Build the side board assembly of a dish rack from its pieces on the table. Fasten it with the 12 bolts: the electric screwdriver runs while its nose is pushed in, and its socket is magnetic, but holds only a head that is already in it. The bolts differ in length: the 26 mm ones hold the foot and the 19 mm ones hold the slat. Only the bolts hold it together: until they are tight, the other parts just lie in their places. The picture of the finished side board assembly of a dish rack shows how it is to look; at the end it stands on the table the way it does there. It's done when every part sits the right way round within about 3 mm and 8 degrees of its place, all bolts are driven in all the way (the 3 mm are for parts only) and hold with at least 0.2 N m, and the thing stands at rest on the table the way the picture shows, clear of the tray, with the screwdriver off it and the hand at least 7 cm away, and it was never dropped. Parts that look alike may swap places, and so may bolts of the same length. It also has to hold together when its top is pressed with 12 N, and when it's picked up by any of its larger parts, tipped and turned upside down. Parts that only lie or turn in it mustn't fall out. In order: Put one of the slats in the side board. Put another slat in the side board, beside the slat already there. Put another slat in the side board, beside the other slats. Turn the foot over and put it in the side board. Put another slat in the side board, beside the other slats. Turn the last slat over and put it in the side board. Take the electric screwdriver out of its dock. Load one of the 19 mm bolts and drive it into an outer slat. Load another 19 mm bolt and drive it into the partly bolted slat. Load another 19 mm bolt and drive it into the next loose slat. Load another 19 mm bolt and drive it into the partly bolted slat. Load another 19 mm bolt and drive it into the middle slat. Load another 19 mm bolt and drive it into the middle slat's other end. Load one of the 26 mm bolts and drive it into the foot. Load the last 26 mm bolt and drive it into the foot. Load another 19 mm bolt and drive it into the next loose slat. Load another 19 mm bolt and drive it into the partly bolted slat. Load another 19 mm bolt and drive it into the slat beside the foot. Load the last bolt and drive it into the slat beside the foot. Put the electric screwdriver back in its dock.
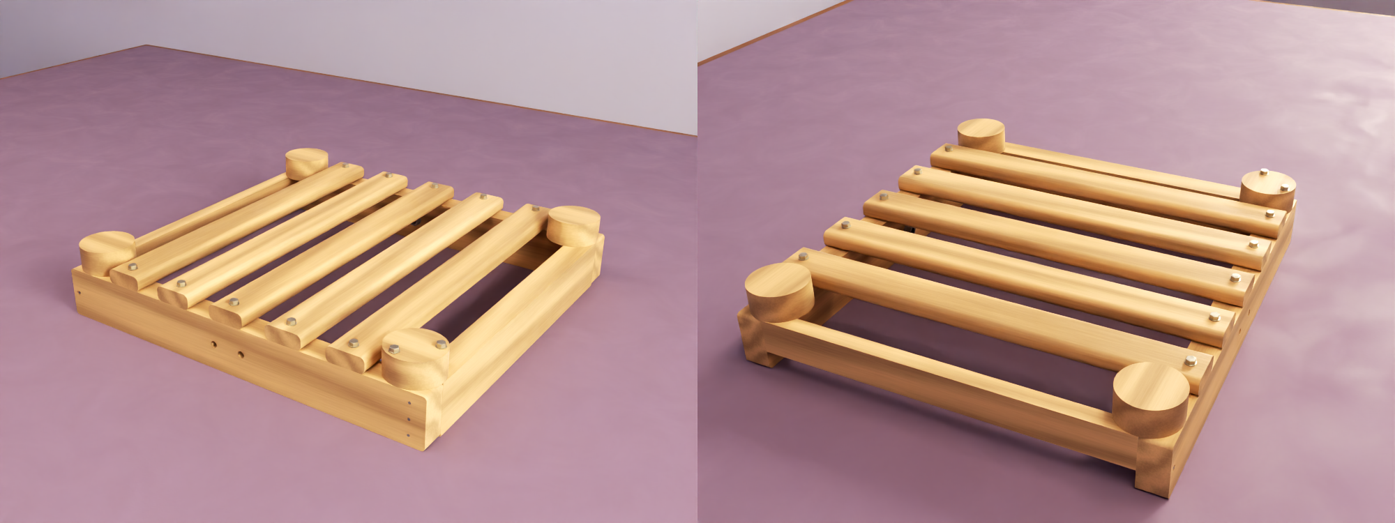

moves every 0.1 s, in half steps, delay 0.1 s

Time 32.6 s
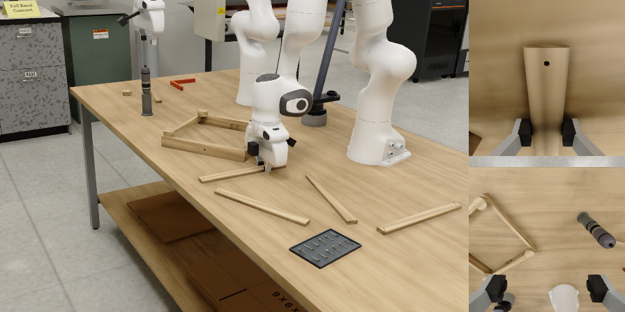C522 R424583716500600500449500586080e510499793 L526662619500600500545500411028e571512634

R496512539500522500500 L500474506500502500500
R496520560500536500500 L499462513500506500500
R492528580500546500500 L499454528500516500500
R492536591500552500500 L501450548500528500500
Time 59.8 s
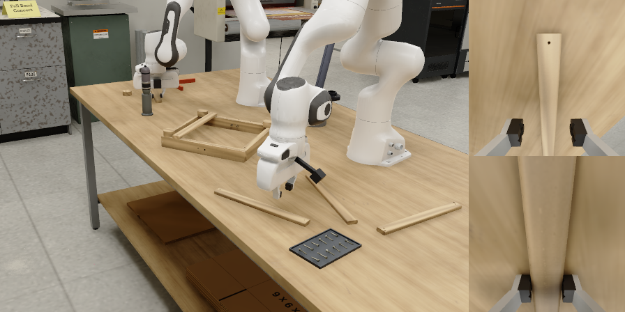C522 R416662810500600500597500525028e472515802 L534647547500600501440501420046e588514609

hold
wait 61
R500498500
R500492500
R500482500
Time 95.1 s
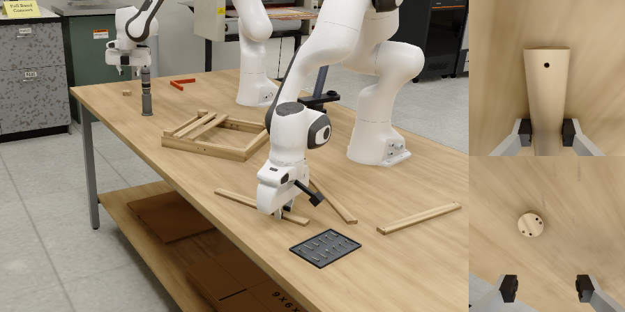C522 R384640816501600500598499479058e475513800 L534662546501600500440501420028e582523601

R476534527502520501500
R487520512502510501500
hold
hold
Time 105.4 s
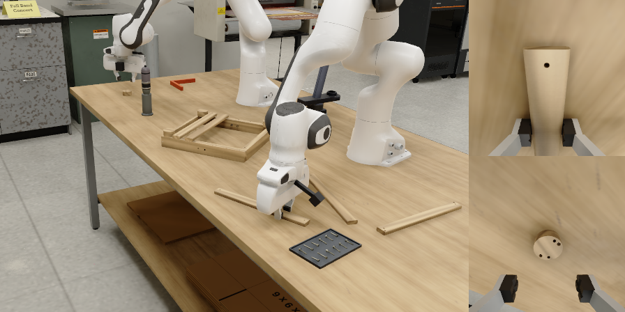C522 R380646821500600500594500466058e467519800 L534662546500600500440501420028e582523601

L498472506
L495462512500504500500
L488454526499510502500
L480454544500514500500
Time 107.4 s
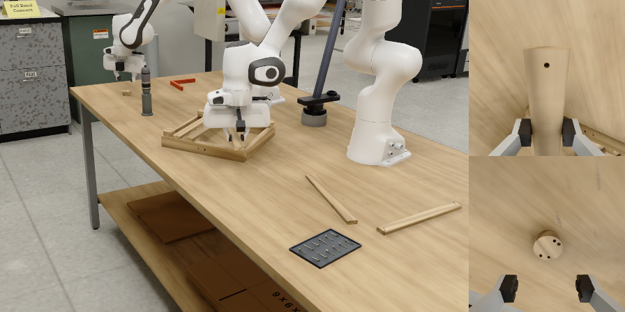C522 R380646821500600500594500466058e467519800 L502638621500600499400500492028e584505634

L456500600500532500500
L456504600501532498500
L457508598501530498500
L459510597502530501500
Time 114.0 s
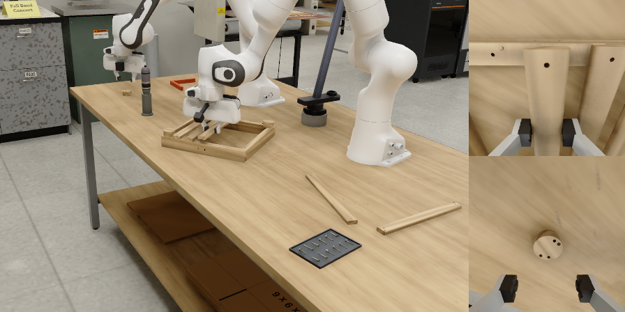C522 R380646821500600500594500466058e467519800 L483649665501600498409501540028e562518638

L500506500
L500504500
hold
L500504500
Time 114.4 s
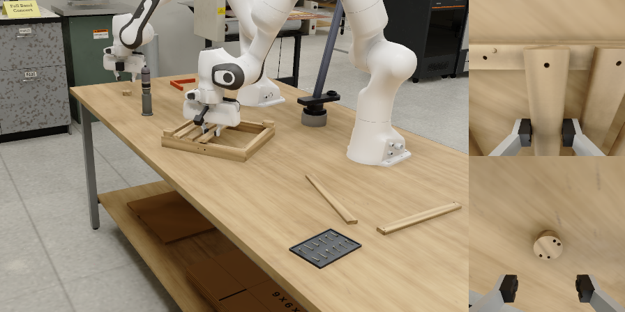C522 R380646821500600500594500466058e467519800 L483651665500600498409501541028e561519638

hold
L500504500
L500504500
hold
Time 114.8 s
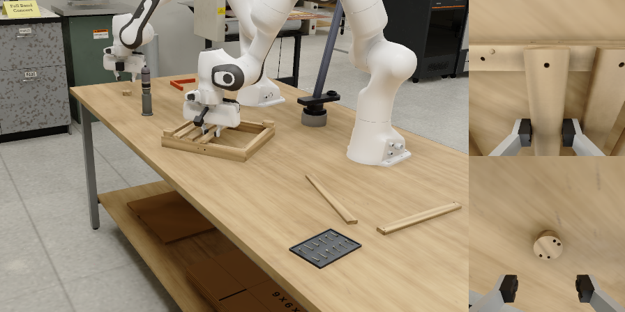C522 R380646821500600500594500466058e467519800 L483652665501600499409501541028e560520637

L500502500
L500502500
hold
hold
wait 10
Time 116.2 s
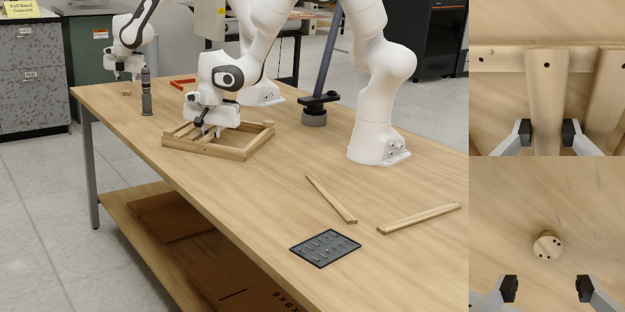C522 R380646821500600500594500466058e467519800 L483652665500600498409501541028e560520638

hold
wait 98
L500502500500500500514
L500502500500500500510
hold
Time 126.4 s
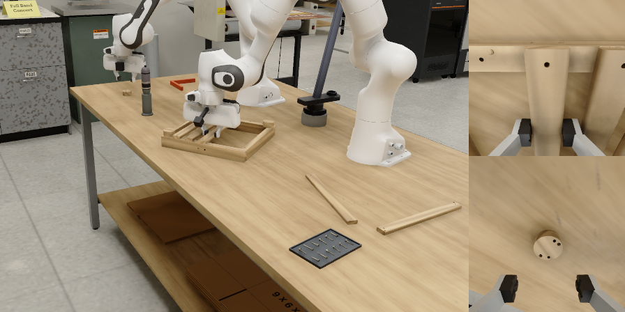C522 R380646821500600500594500466058e467519800 L483652665500600498409501541028e560520638

hold
hold
R500508500 L500492500
R502520501 L500484500
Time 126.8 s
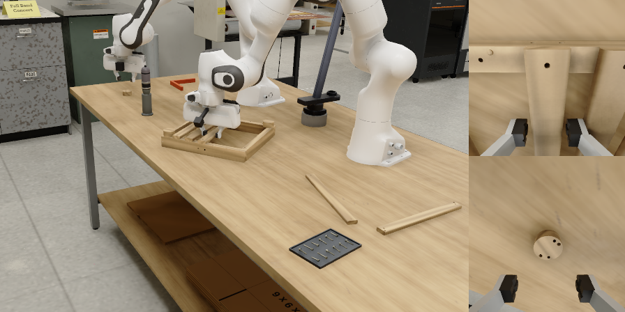C522 R380646821500600500594500466058e467519800 L483652665500600498409501541038e560520638

R503534503 L500468500
R504542501 L500452500503498500520
R504540501 L500430500507496504500
R502532501 L502416501513492506500
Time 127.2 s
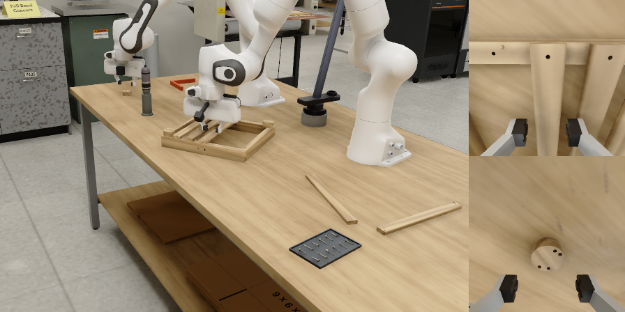C522 R381653821500600500594500466058e462524800 L483644665500600500408500540049e567514638

R500522503 L503402503518488510500
R500518500 L505394504523484510500
R500512500 L506396505529482512500
R500510500 L507404504532480512500
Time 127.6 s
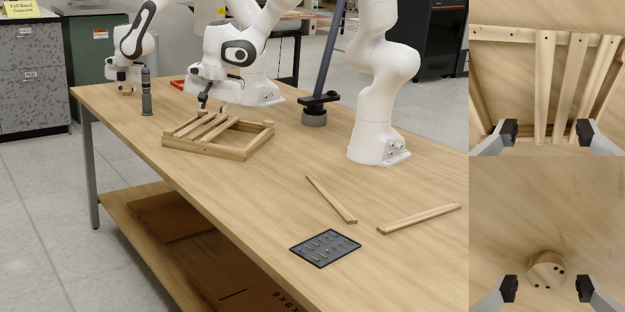C522 R381658821500600500594500466058e461526800 L484626666493599510406490532058e579507640

R500510500 L509414505535478512500
R500510500 L509422505538478511500
R500508500 L509428505541478511500
R500506500 L510432506549476511500
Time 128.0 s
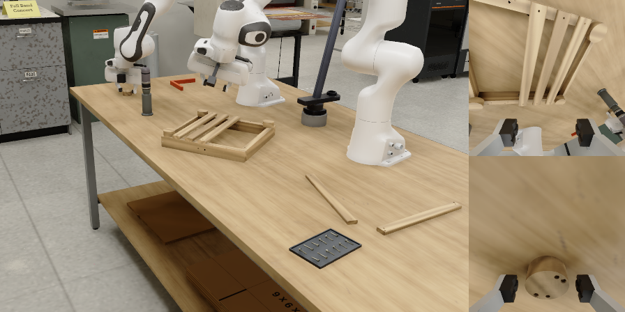C522 R381660821500600500594500466058e459527801 L486606667479591535404474510058e598499657

R500508500 L511436509559472511500
R501508498 L511446509567472511500
R500506500500502500460 L512460508572474509500
R500502500500500500460 L513482506573478505500
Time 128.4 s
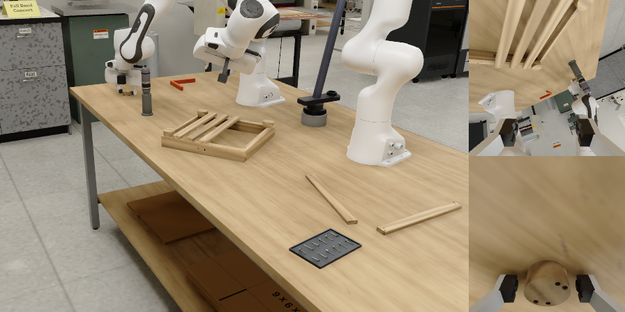C522 R381661821500600500594500466058e459528801 L488595668464572560407468483058e605499663

R500500500500500500460 L513502506573482505500
R500500500500500500460 L513528503571486503500
R500500500500500500490 L511552502567490502500
R500500500500500500490 L511570502558494500500
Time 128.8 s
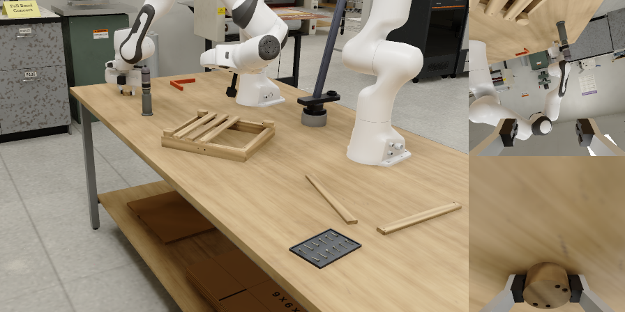C522 R381662821500600500594500466040e458528800 L491596670451530582413483454058e596499649

R500500500500500500490 L511578502548496499500
L510566501537498500500
R500500500 L506546500524498500500
L503522500511500499500
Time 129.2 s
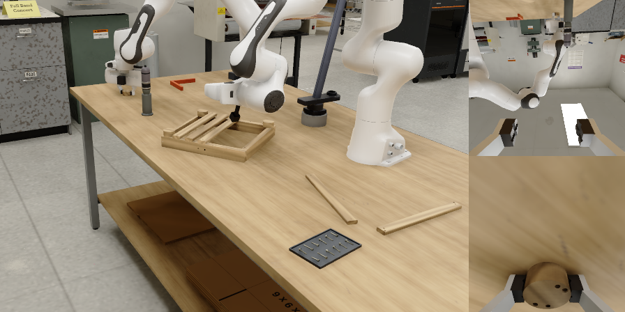C522 R381662821500600500594500466040e459528800 L493610670449505586414497449058e583506631

L502508501504500498500
L500502500
hold
hold
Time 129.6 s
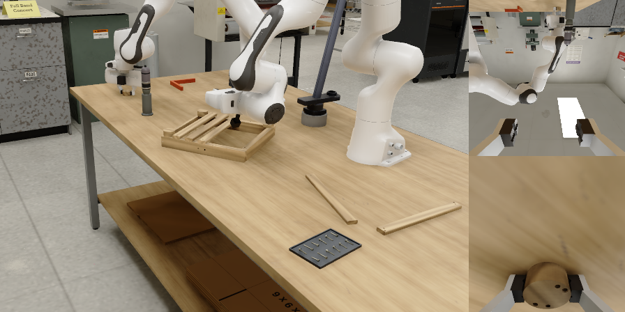C522 R381662821500600500594500466040e458528800 L493612670448500586414500448058e580509627

hold
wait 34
R500494500
R500488500
R501474498
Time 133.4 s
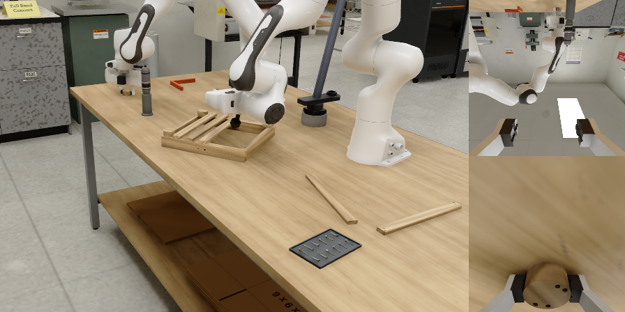C522 R381661821500600500594500466040e459528800 L493613670448500586414500448058e580509627

R507460495498498499500
R518448489496492499500
R538446483491486495500
R558450473487478494500
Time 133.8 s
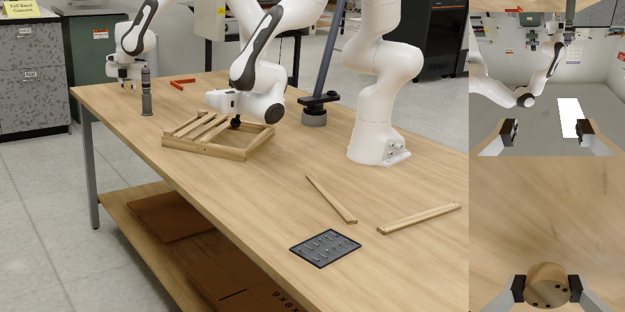C522 R383652820501600498595499470040e463523801 L493613670448500586414500448058e580509627

R575454465482472493500
R587460454479466490500
R593462451477464490500
R593464445474464491500
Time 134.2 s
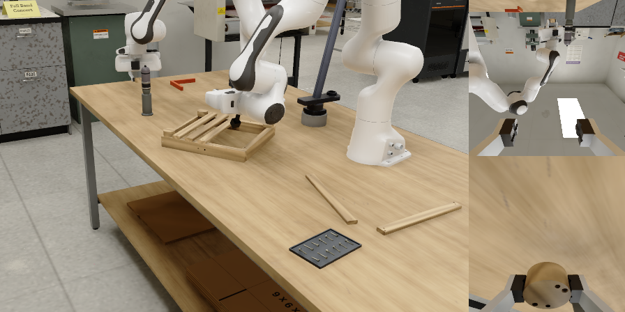C522 R399643812507599486599492492040e476512804 L493613670448500586414500448058e580509627

R588464441472464492500
R585466436473462495500
R583466432471462496500
R581468428469462497500
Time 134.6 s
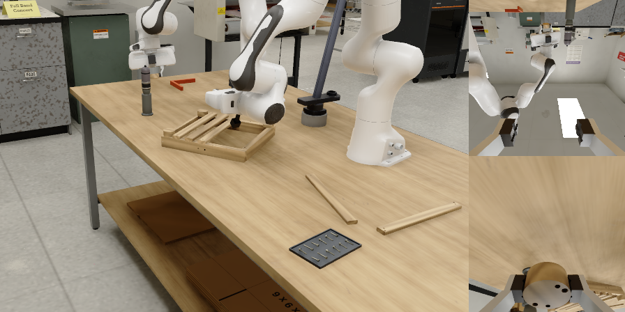C522 R418636799516594471597490521040e490504805 L493613670448500586414500448058e580509627

R578468428467462498500
R578470425466464500500
R574472421466464502500
R571474416465464504500
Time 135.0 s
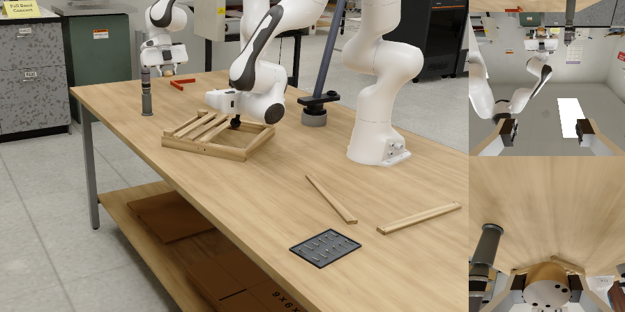C522 R436629782526585455586500551040e505499804 L493613670448500586414500448058e580509627

R570476413464466505500
R569476411462466507500
R567476410461468508500
R566474409460470510500
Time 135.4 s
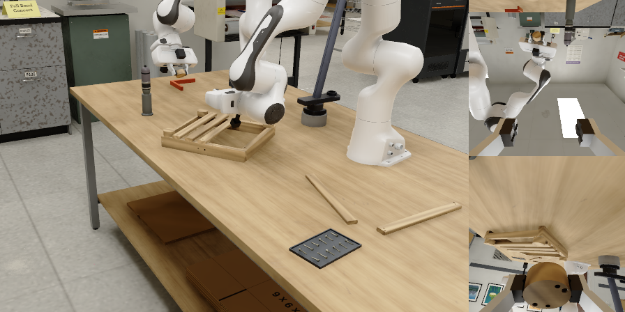C522 R451624764535573441571521568040e513498803 L493613670448500586414500448058e580509627

R566474409458470511500
R566476409458472511500
R564478410457474513500
R561480408458476514500
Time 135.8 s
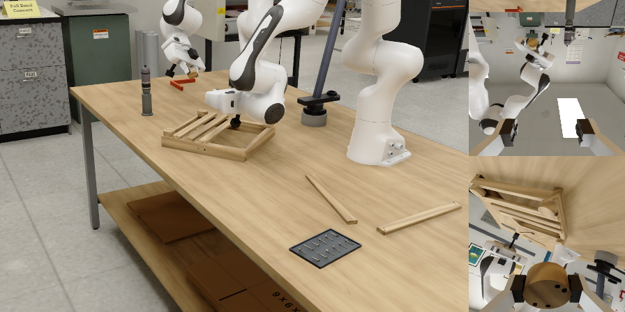C522 R463619747541560431555544571040e517498803 L493613670448500586414500448058e580509627

R556480405457478516500
R551482404457480516500 L500498500
R548486402456482517500
R547486400455484519500
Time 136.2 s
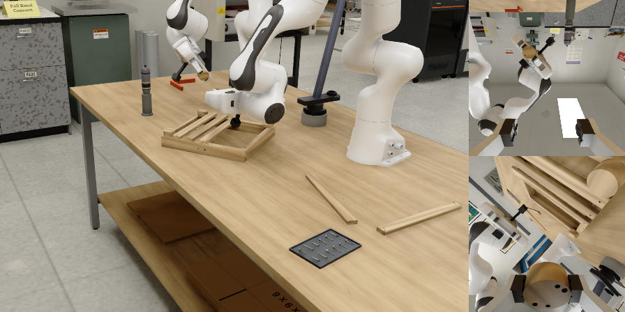C522 R475615725547540422535573559040e514498798 L493612670448500586414500448058e581509627

R545488399456486520500
R540490399457490519500
R534494397457492519500
R528496395457494519500
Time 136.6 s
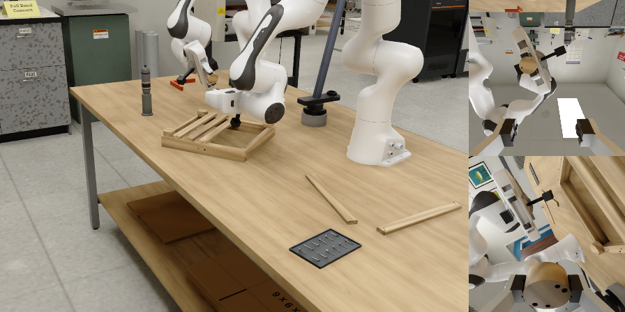C522 R483613707550524417520590538040e508499792 L493612670448500586414500448058e581509627

R524498393459494520500
R517500401463496518500
R515500410466498515500
R511500430474500512500
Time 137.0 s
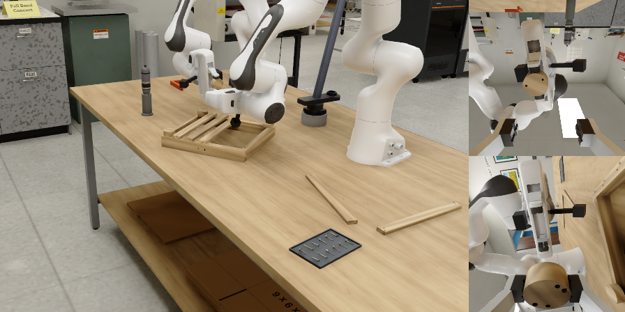C522 R487612686552507415505599511040e497505781 L493612670448500586414500448058e581509627

R508500451483502507500
R502500473490502502500
hold
hold
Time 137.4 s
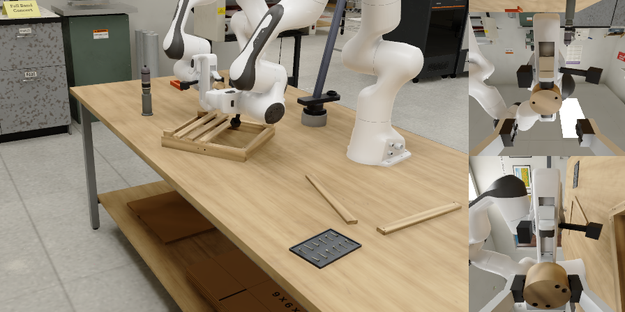C522 R489612677552499415501600500040e492509775 L493612670448500586414500448058e581509627

hold
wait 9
L496500507
L493500515
L488500524
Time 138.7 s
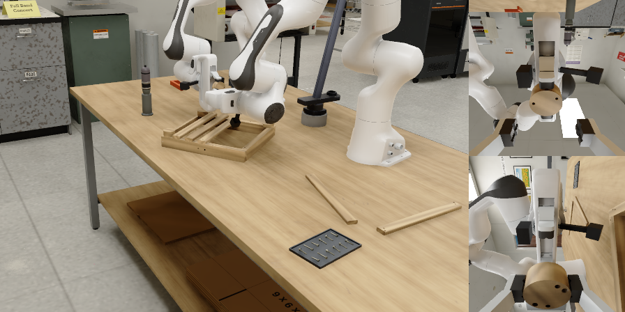C522 R489612677552499414501600500040e492510774 L492612672448500586414500448058e580509627

L481500531
L480500535
L482500532
L487500521
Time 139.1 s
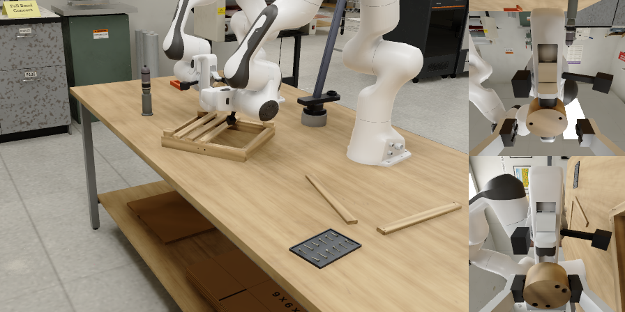C522 R489612677552499414501600500040e492510774 L489612678449500586414500449058e578510628

L492500512
L498500506
hold
hold
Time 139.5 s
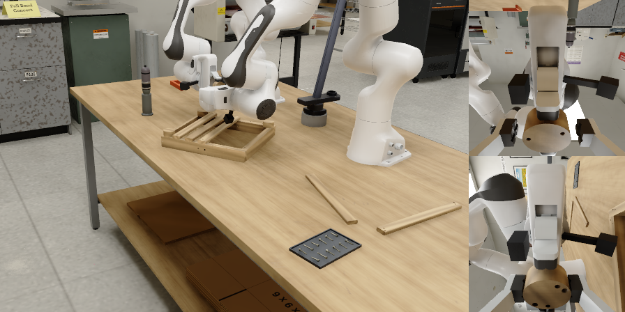C522 R489612677552499414501600500040e492510774 L487612680448500586414500448058e577511628

L500500500500500500460
L500500500500500500460
L500500500500500500460
L500500500500500500460
L500500500500500500490
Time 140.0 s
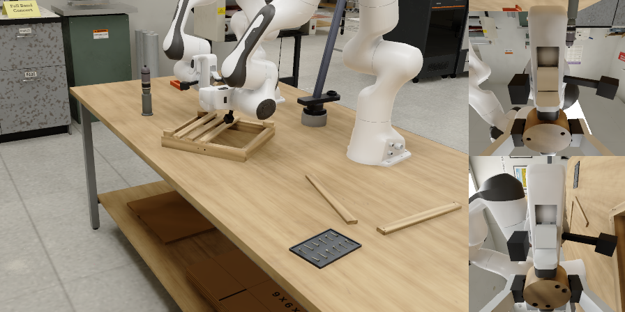C522 R489612677552499414501600500040e492510774 L487612680448500586414500448039e577511628

L500500500500500500490
L500500500500500500490
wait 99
R501500498500500500518
hold
hold
hold
R497500503 L500500497
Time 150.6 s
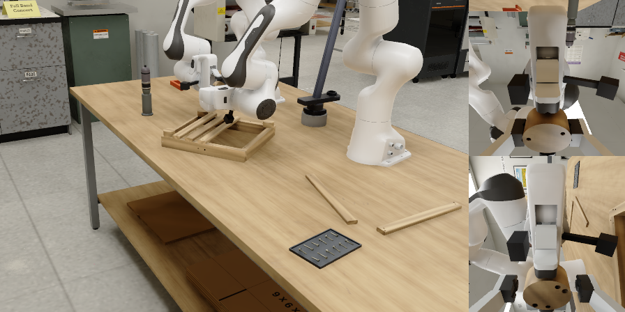C522 R489612676552499414501600500058e492510774 L487612680448500586414500448039e577511628

R495500509 L499500492498500499500
R487500518500500503500 L496498478491500498500
R479500530 L483496462483500496500
R469498542503500505500 L471494445472502492500
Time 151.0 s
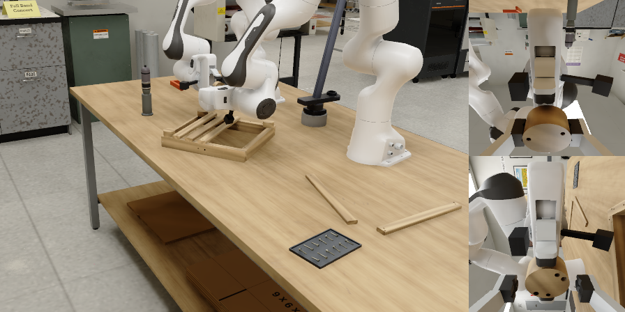C522 R488612678552500414500600500058e492509775 L487612678448502586414500448039e577510629

R457498553509500514500 L461496435459504489500
R446494559517498526500 L459500428448504487500
R435494563527496536500 L469510426441504483500
R428490565533494544500 L485520426436506482500
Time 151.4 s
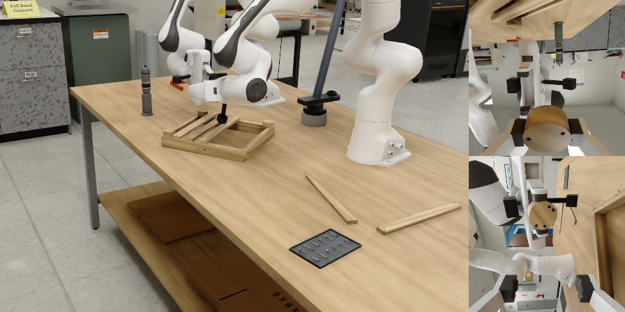C522 R480612689551511415490599506058e495506781 L480612665452529583413493452039e581507633

R425488565535492549500 L501526432433508479500
R422488565538488551500 L514534438432510478500
R420488565540486551500 L529540445433512476500
R418486567542484549500 L542548452434514475500
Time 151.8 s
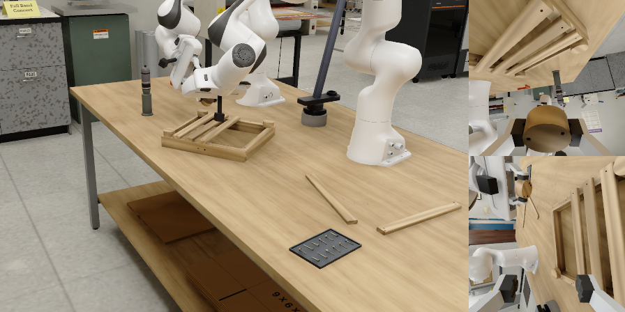C522 R464610703546547425458586528058e506500791 L479617650464569563408486463039e583505638

R418486570542482549500 L554552459436516476500
R420486568542480547500 L566556470442516476500
R418486567543478545500 L579558479447516475500
R418488567546478542500 L581558489455514479500
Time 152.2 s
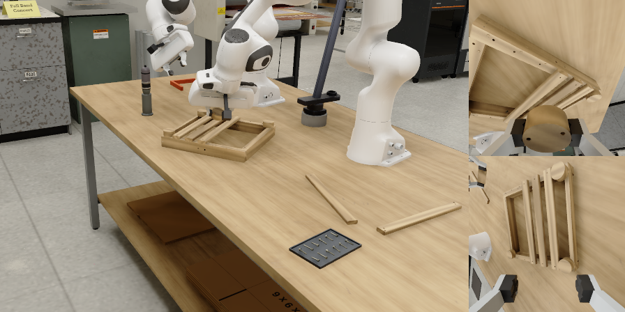C522 R448607717532579448428556541058e513498796 L490628641484594529403490479039e584504642

R420486568547476541500 L575552496465512483500
R424486566545476536500 L562542501475508486500
R430486559541478533500 L544528501484504488500
R445490548534482524500 L526516501491502492500
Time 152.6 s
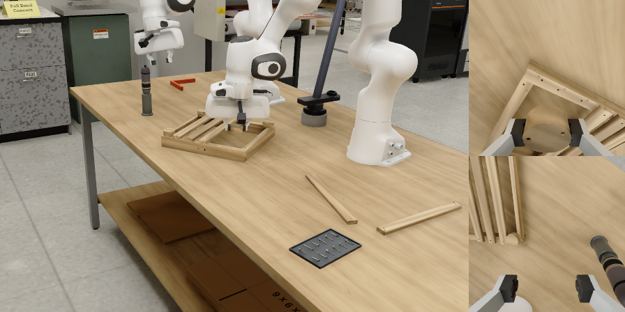C522 R429604733510598484409516539058e513498797 L506639639498600503401499489039e585503644

R461492533524488515500
R476496519515494510500 L503502500
R489498506
hold
